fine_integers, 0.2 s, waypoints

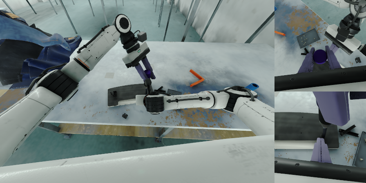R 453 -92 32, 61 -2 -79, -6 -100 -2, 0. L 460 -110 182, -35 -47 -81, -74 66 -6, 36. Base. Head -6 54. Camera 143 -7 529, 59 -6 -81, -10 -99 0
45259,-9184,3205,-29686,1049,-10184,0,46047,-10957,18250,10271,-23550,4099,3565,0,0,0,-1049,9417

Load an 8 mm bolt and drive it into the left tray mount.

44930,-9874,2039,-29916,1345,-9808,0,46301,-11003,18977,11322,-23466,3891,2566,0,-1,2,-1051,9417
